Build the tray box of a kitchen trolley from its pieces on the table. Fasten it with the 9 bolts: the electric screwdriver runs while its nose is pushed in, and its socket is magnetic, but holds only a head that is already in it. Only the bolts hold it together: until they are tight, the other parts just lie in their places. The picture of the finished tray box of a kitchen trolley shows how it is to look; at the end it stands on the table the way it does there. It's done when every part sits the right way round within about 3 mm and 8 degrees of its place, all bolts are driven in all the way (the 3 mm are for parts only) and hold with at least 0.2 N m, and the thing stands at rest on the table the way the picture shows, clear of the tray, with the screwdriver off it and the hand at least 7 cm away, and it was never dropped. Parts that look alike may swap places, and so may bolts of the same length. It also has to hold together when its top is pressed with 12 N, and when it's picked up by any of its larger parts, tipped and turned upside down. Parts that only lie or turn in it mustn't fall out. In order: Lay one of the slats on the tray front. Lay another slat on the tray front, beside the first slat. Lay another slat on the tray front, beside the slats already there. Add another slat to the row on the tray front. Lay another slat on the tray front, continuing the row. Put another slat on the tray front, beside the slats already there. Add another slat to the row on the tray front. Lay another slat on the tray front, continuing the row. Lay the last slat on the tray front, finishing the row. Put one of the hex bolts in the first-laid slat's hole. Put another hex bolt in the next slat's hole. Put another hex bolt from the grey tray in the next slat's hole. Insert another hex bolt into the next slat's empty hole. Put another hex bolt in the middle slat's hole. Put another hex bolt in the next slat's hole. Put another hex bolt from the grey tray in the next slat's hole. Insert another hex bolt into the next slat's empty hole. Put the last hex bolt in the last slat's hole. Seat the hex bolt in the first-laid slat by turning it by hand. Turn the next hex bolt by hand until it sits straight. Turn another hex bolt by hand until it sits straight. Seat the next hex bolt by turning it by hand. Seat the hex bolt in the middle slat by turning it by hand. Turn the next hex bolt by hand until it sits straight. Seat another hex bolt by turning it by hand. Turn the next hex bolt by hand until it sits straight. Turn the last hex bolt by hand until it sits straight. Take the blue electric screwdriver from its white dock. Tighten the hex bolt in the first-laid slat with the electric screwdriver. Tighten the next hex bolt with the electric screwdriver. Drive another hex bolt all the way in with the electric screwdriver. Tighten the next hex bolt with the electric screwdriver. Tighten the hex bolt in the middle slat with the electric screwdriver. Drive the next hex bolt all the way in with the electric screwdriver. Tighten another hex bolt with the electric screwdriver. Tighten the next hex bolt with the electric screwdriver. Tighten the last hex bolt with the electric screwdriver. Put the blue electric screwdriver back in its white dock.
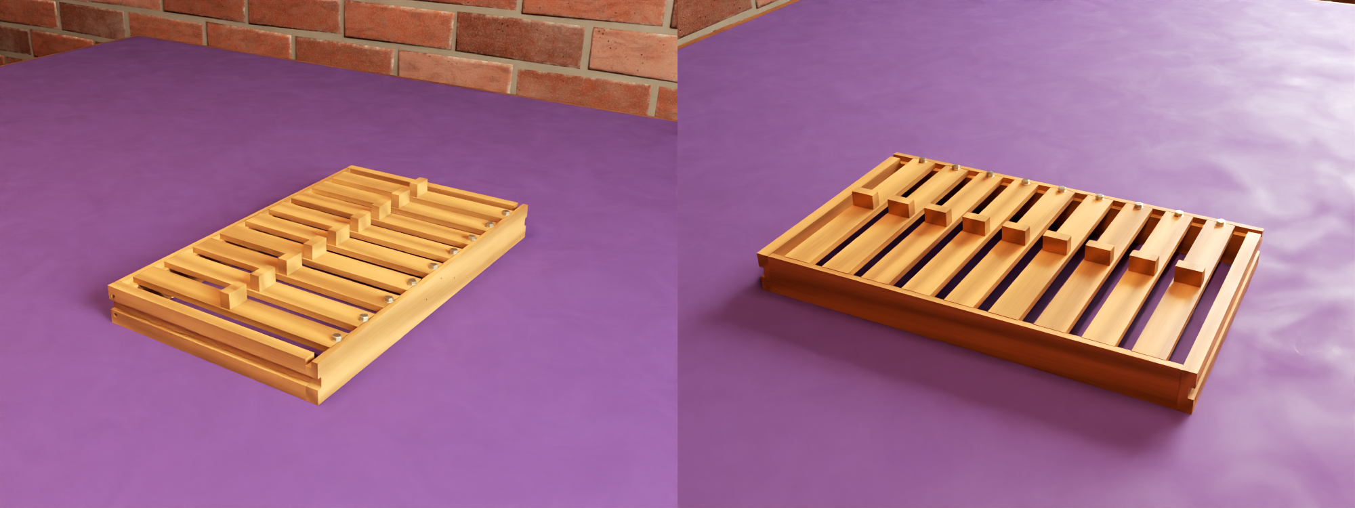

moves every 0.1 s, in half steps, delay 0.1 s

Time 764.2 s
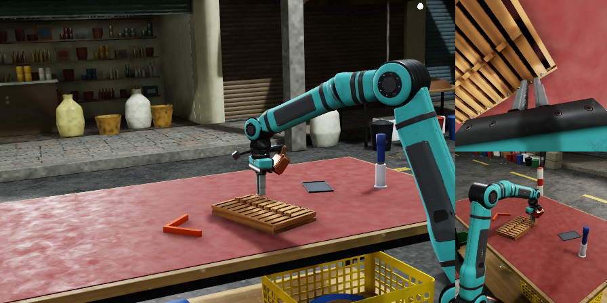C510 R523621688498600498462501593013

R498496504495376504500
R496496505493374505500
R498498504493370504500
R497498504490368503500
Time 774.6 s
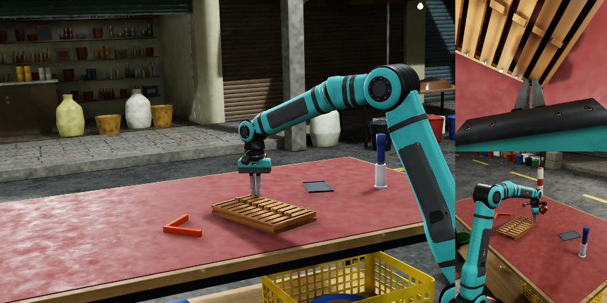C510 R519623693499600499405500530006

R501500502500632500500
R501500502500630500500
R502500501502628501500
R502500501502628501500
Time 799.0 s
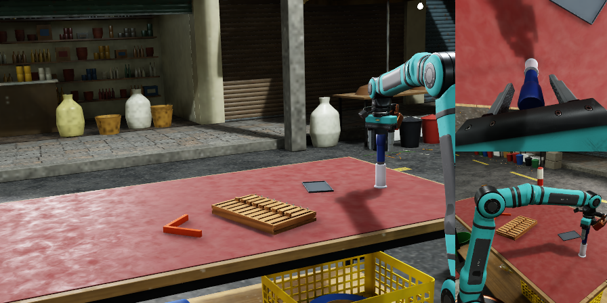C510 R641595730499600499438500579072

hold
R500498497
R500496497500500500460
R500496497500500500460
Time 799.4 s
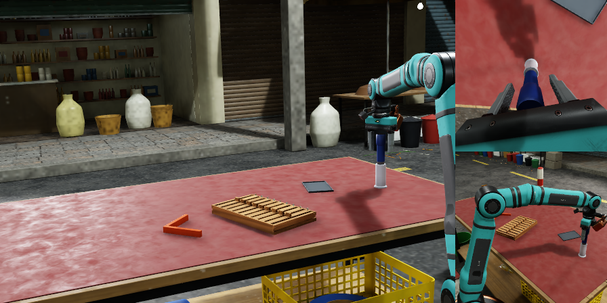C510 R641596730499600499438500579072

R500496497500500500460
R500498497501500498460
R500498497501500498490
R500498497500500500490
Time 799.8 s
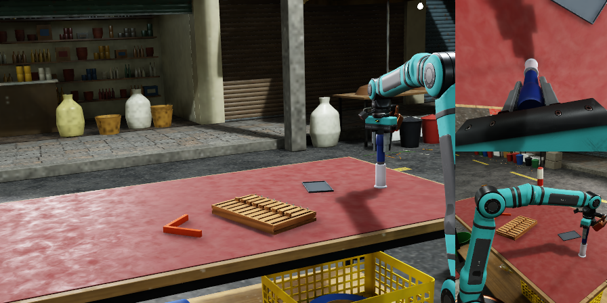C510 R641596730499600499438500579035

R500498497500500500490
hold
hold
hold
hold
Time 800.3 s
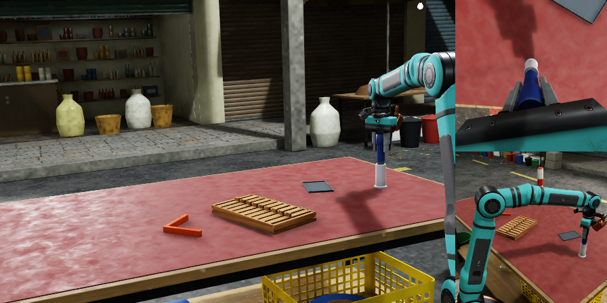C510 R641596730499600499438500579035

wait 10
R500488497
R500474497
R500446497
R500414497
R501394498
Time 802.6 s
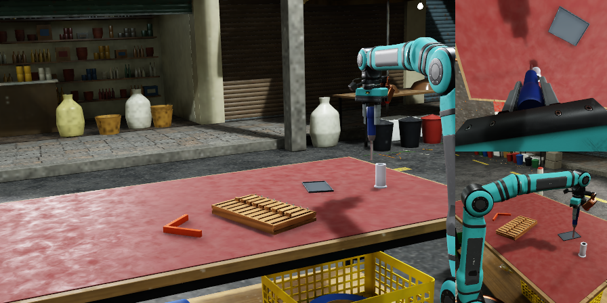C510 R627568715500600499438500579035

R409514405
R409514405
R411512407
R411512407
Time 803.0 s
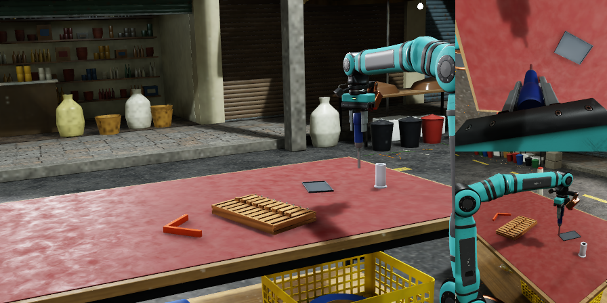C510 R611571699500600499438501579035

R411514407
R409514405
R409514405
R411512407
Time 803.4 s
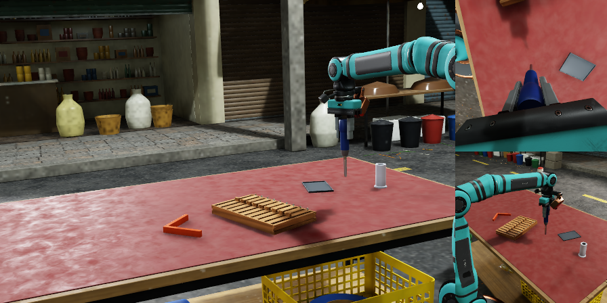C510 R594574682500600499438501579035

R411514407
R411512407500500503500
R411514407
R412514408
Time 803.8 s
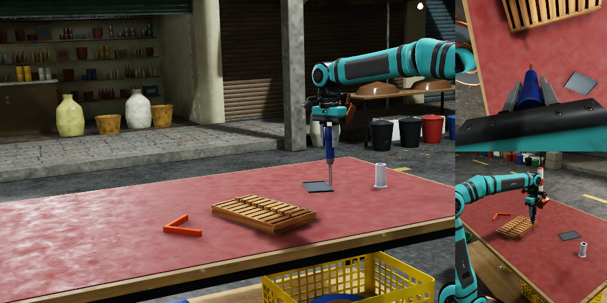C510 R578578666500600500438500579035

R414516412
R419518419
R427520427
R443524443
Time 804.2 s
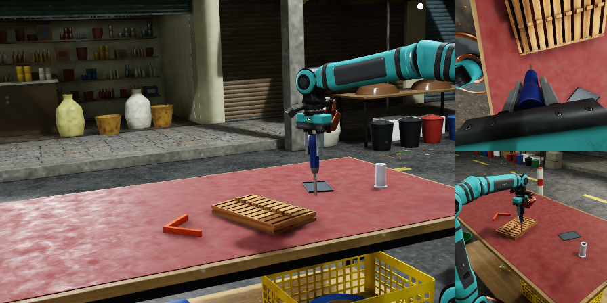C510 R563581650500600500438500579035

R466530466
R485526483
R497514495
hold
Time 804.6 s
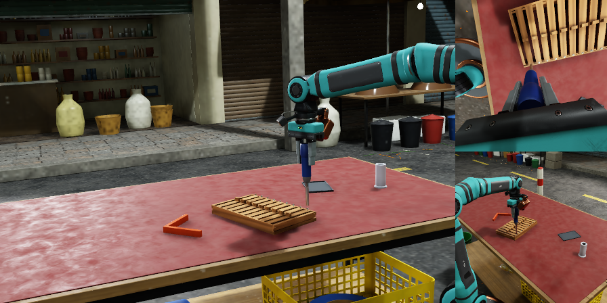C510 R557587645500600499438500579035

hold
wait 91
R503500500
R503506500
R503512500
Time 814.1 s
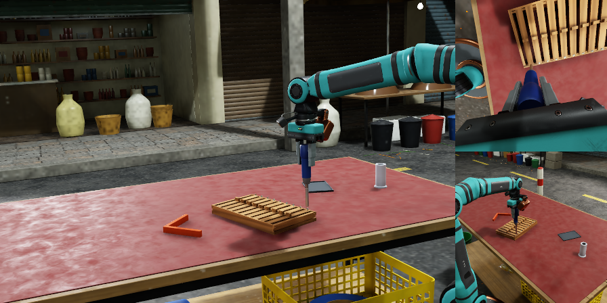C510 R557587645499600499438500579035

R501512498
R501512498
R501514498
hold
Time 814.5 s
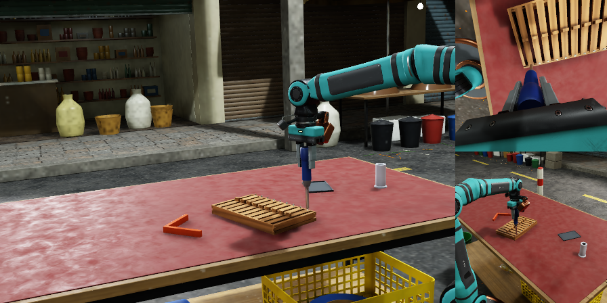C510 R557589644499600499438500579035

R501504498
hold
R501502498
hold
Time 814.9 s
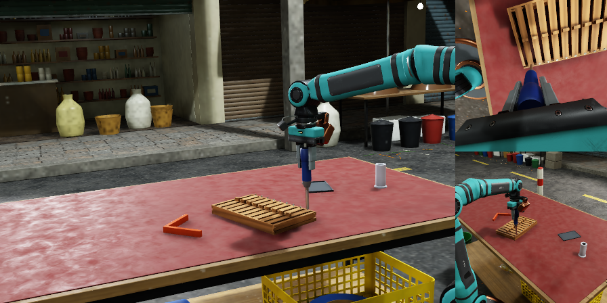C510 R557590644499600499438500579035

R501506498
hold
hold
hold
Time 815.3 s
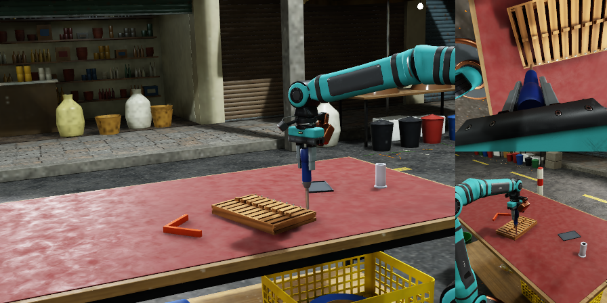C510 R557590644499600499438500579035

hold
hold
hold
R501504498
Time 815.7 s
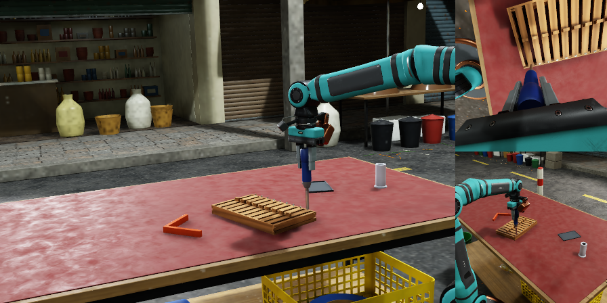C510 R557590644499600499438500579035

hold
hold
R501506498
hold
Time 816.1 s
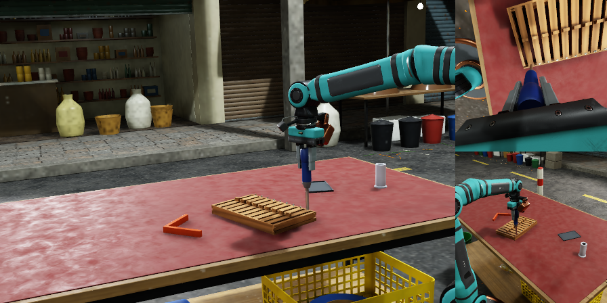C510 R557590644499600499438500579035

R501504498
hold
hold
R501504498
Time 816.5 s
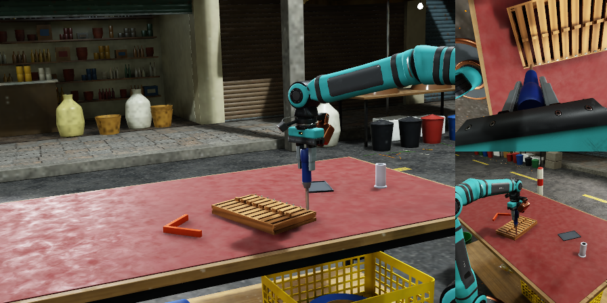C510 R557590644499600499438500579035

R501506498
hold
hold
hold
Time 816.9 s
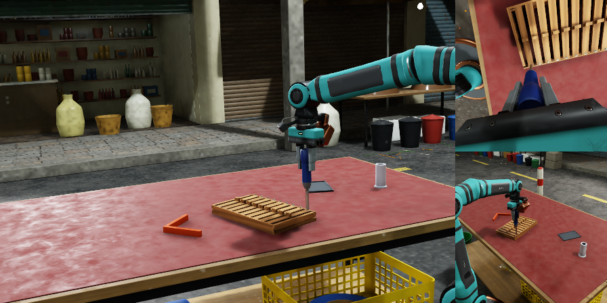C510 R557591644499600499438500579035

hold
hold
hold
hold
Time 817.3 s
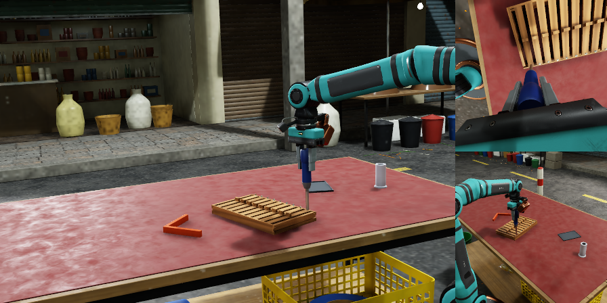C510 R557591644499600499438500579035

R501506498
hold
hold
hold
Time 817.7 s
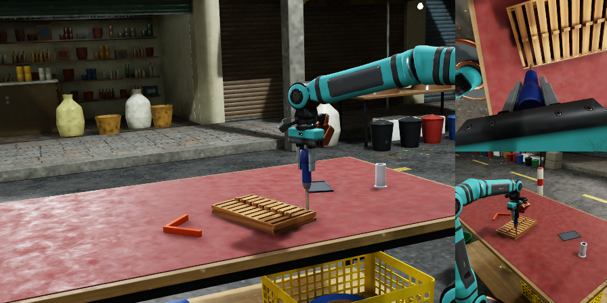C510 R557591644499600499438500579035

hold
hold
hold
hold
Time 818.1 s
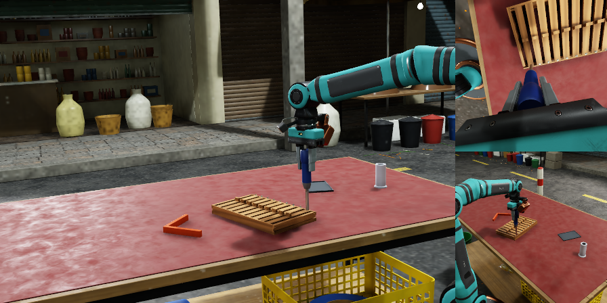C510 R557591644499600499438500579035

hold
hold
hold
hold
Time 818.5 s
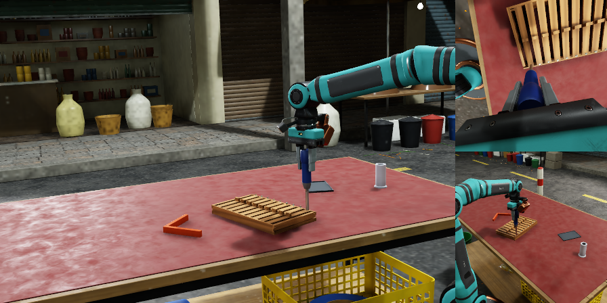C510 R557591644499600499438500579035

hold
hold
hold
hold
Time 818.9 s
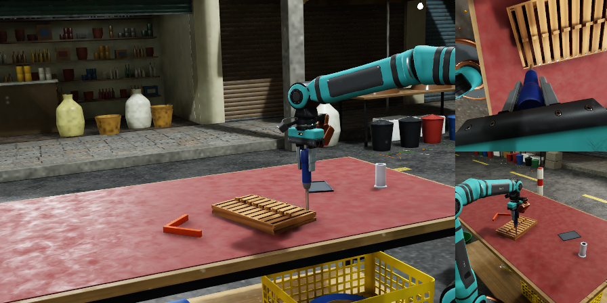C510 R557591644499600499438500579035

hold
hold
hold
hold
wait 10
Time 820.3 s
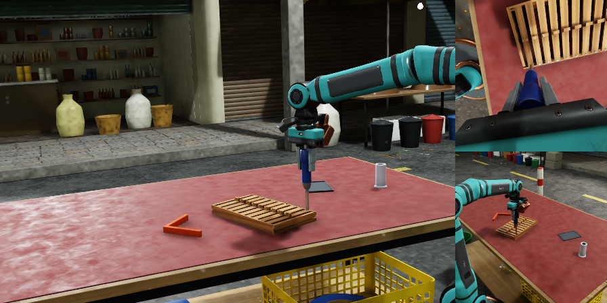C510 R557591644499600499438500579035

hold
hold
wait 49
R500500503498500499500
R498496506497500498500
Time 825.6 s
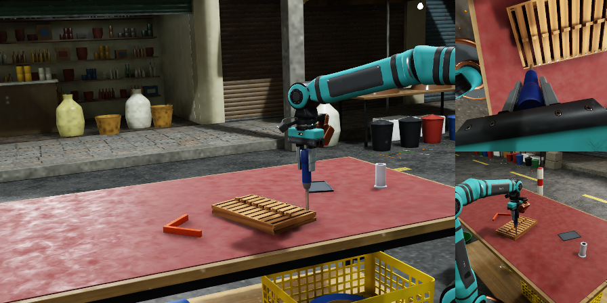C510 R557591644499600499438500579035

R493496512492500494500
R489498517489500491500
R487502520489500489500
R485502522489500489500
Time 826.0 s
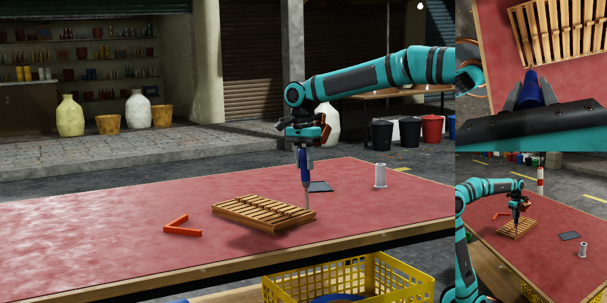C510 R556590646503600494438507578035

R487502520489500489500
R485504522487500490500
R485504519487500490500
R484504520489500491500
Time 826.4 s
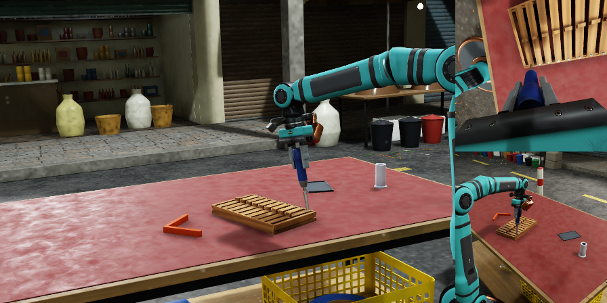C510 R553591650511598484439520577035

R485504519489500491500
R485506519489500491500
R485506519489500491500
R485506519487500490500
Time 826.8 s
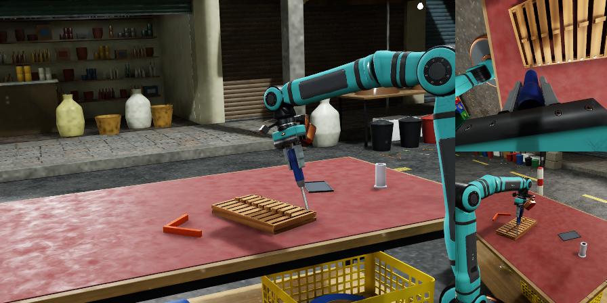C510 R551591652518595476441530575035

R486508517487500490500
R488508516489500491500
R490508513491502493500
R493506509492500494500
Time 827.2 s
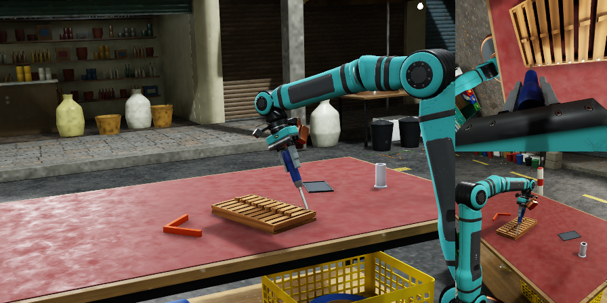C510 R548593656526590466444543571035

R496500505
R502494501498500499500
R505486497503500502500
R508480493506500505500
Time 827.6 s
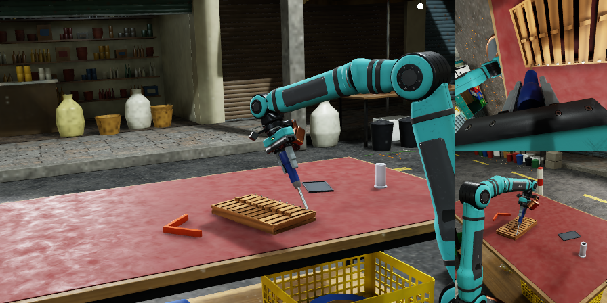C510 R547594657529588462446548569035

R511472489514500511500
R515466484525500520500
R520462478535500530500
R520466475543500536500
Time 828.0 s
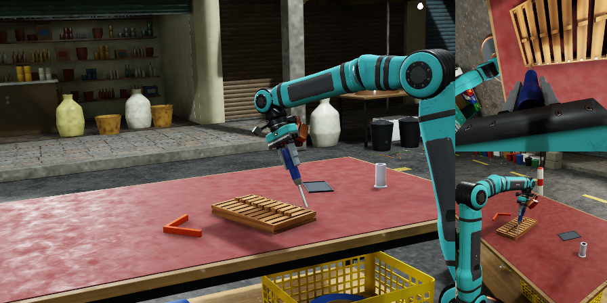C510 R548590656524592469443539573035

R520478475543500536500
R519490476539500531500
R515498484525500520500
R509498492513500510500
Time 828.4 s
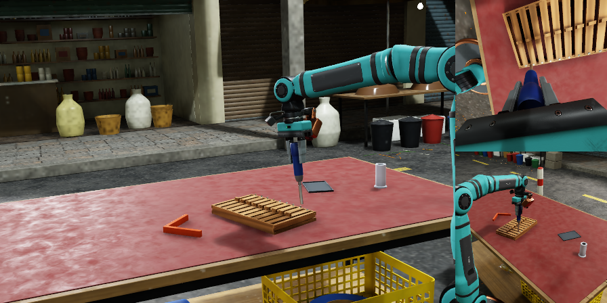C510 R552586651503600494438507578035

hold
hold
hold
hold
hold
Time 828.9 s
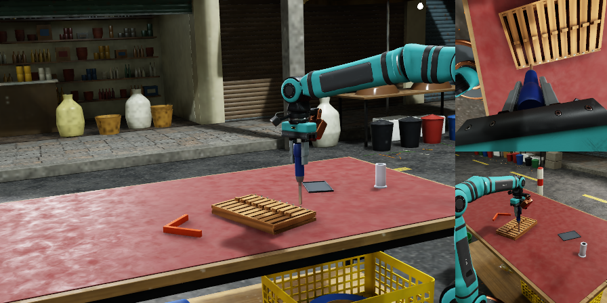C510 R553587651499600499438500579035

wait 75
R501498498
R502502501
R502508501
R502510501
R500512500
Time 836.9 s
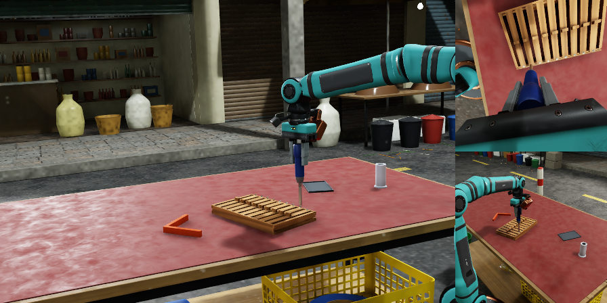C510 R553588651499600499438500579035

R501510498
R500514500
R501510498
hold
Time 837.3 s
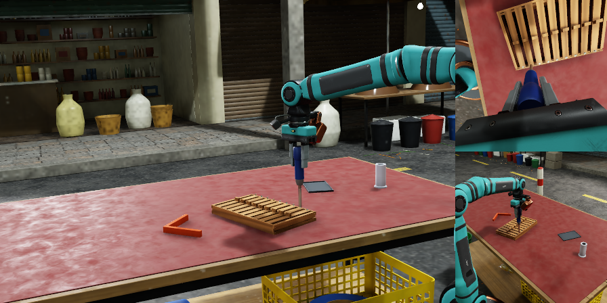C510 R553589651499600499438500579035

R501504498
hold
hold
hold
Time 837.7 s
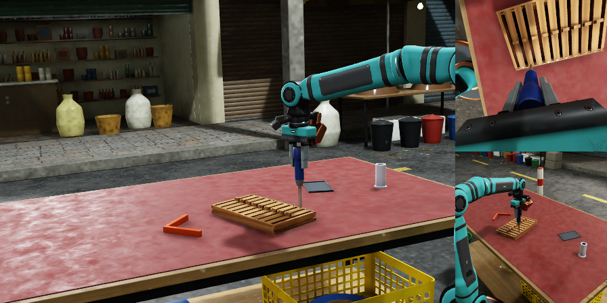C510 R552590651499600499438500579035

hold
R501506498
hold
R501504498
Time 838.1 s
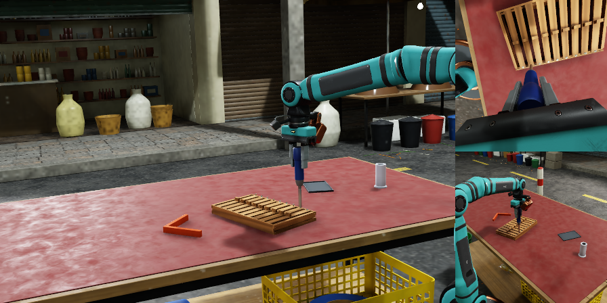C510 R552590651499600499438500579035

hold
hold
hold
R503506500
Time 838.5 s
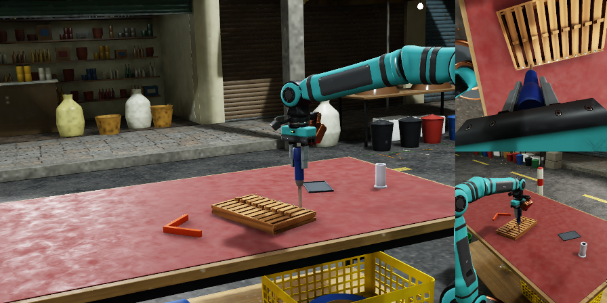C510 R552590651499600499438500579035

hold
R501504498
hold
hold
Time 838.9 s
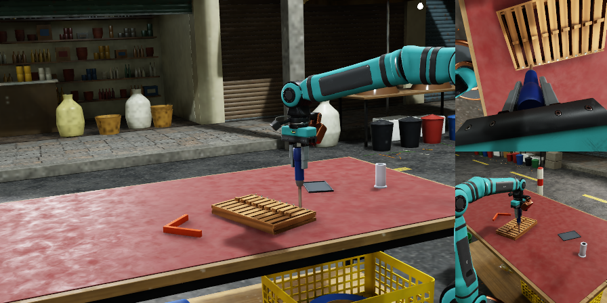C510 R553590651499600499438500579035

hold
R503504500
hold
hold
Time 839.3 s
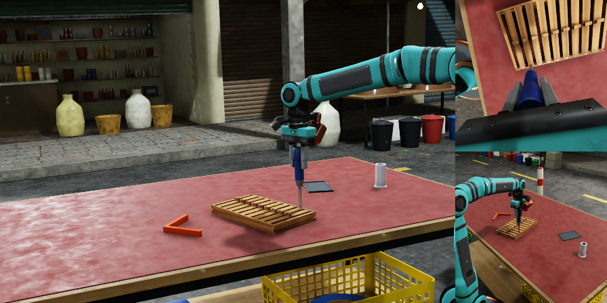C510 R552590651499600499438501579035

R501504498
hold
R501506498
hold
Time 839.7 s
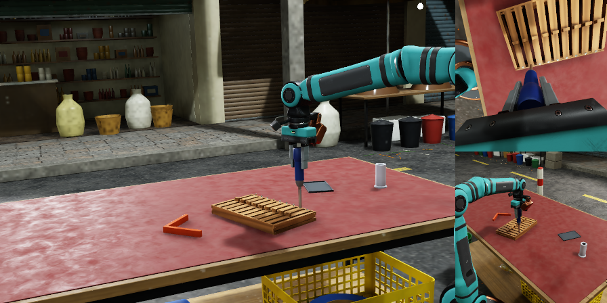C510 R552590651499600499438501579035

hold
hold
hold
hold
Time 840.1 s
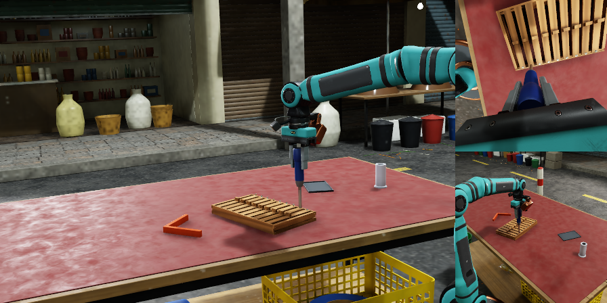C510 R552591651499600499438501579035

hold
hold
R502506497
hold
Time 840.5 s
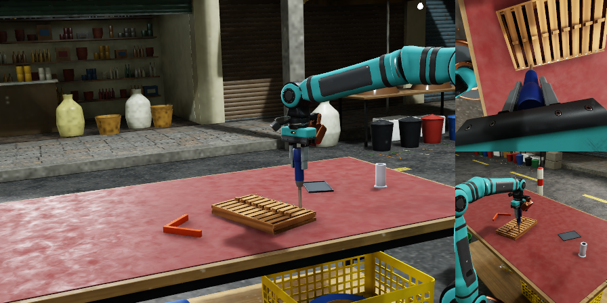C510 R552591651499600499438501579035

R503504500
hold
hold
hold
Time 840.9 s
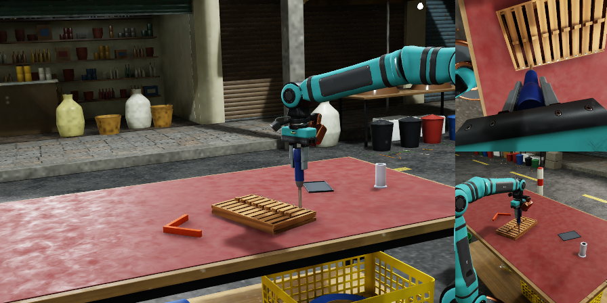C510 R552591651499600499438500579035

hold
R501506498
hold
hold
hold
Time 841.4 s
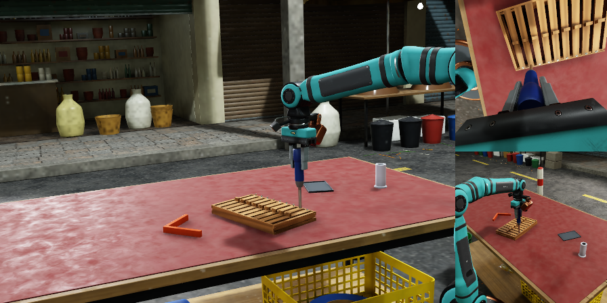C510 R552591651499600499438501579035

hold
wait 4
R502500501
R499494504498500499500
R494492511494500495500
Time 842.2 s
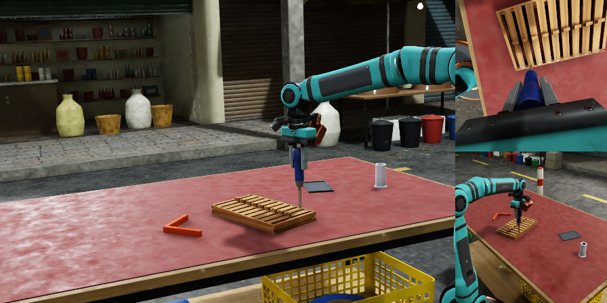C510 R552591651499600498438501579035

R489496514490500490500
R486500517489500489500
R485500519489500489500
R488500519487500490500
